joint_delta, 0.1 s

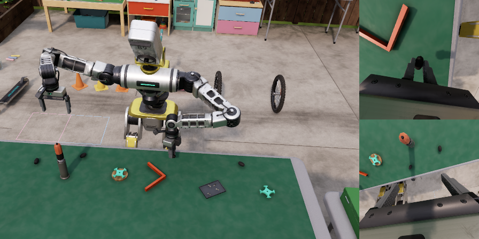R joints -7 106 28 109 -67 104 -154, 336 -399 331, 0 0 -100, 1 -100 0, 110. L joints 80 48 -101 135 -113 85 -20, 299 155 77, 8 5 -100, -94 34 -6, 20. Torso joints 380. Base. Camera 1525 248 1286, -78 -4 -62, -9 99 5

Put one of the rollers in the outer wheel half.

R501503502496504502498500 L508377507448498532606495 T497 B500500500
